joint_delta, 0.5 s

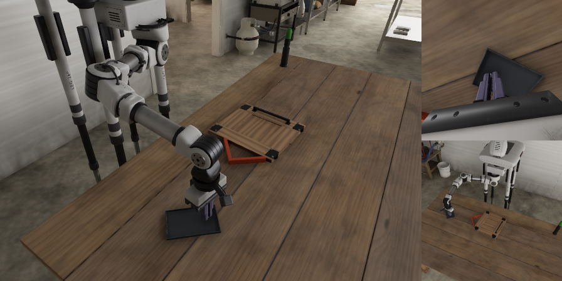R joints 73 97 -104 78 -80 78 11, 728 -351 29, 0 0 -100, -15 -99 0, 6. Torso joints 569. Base. Camera 1021 -774 672, -44 67 -60, 83 55 0

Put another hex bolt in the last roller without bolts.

R497502486498506488707499 B500500500
